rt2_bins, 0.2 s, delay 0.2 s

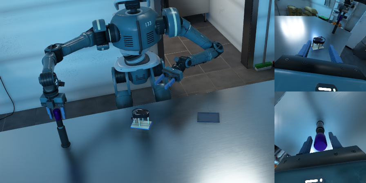R 537 -494 183, 0 0 -100, 34 94 0, 56. L 405 53 167, 56 -80 -21, -82 -58 1, 60. Base. Camera 1921 -258 1130, -84 10 -54, 18 98 -10

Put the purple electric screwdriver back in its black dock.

0 125 129 153 128 128 128 125 128 128 128 128 128 128 117 128 128 128
